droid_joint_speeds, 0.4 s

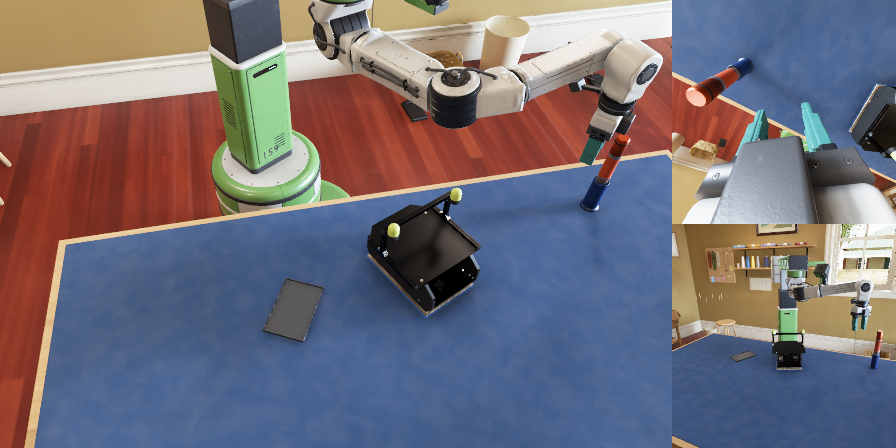R joints 12 93 -81 83 93 -98 60, 898 240 1014, -1 2 -100, 20 -98 -2, 50. Torso joints 360. Base. Camera 1194 -802 1819, -49 44 -75, 67 74 0

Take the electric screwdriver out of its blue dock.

[-0.72, 0.08, -0.03, -0.89, -0.08, -0.07, -0.78, 0.47, 0.005, 0.000, 0.000, 0.000]
